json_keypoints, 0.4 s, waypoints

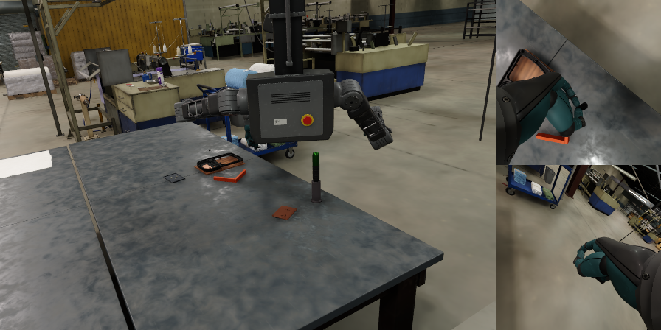R 647 -493 65, 8 -1 -100, 98 -20 8, 0, tips 33 78 94, 28 110 122, 6 40 64, -10 38 59. L 377 165 131, -65 -20 -73, -70 -21 68, 1, tips 17 -35 106, 19 -56 108, 7 -45 63, -10 -43 56. Base. Camera -1515 79 772, 93 7 -36, 5 -100 -8
{"right": {"points": [637.5, -490.8, 184.3, 637.5, -490.5, 63.9, 657.1, -494.5, 65.6], "thumb": [32.5, 78.1, 94.2], "index": [28.4, 109.7, 121.6], "middle": [5.9, 40.4, 64.4], "ring": [-10.3, 37.7, 59.0]}, "left": {"points": [455.2, 189.3, 218.8, 369.5, 162.9, 138.4, 383.8, 167.2, 124.3], "thumb": [17.3, -34.8, 106.2], "index": [18.7, -55.8, 108.0], "middle": [6.5, -44.9, 62.9], "ring": [-10.3, -42.8, 55.8]}, "base": [0.0, 0.0, 0.000]}

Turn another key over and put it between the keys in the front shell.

{"right": {"points": [637.5, -490.7, 184.2, 637.5, -490.6, 63.8, 657.1, -494.5, 65.4], "thumb": [32.5, 78.2, 94.3], "index": [28.4, 109.6, 121.6], "middle": [5.9, 40.4, 64.3], "ring": [-10.4, 38.4, 59.3]}, "left": {"points": [466.4, 278.1, 218.2, 406.2, 235.7, 123.0, 415.2, 250.4, 112.8], "thumb": [17.7, -39.5, 103.6], "index": [19.6, -51.4, 105.6], "middle": [6.5, -45.1, 63.5], "ring": [-10.3, -42.8, 56.4]}}
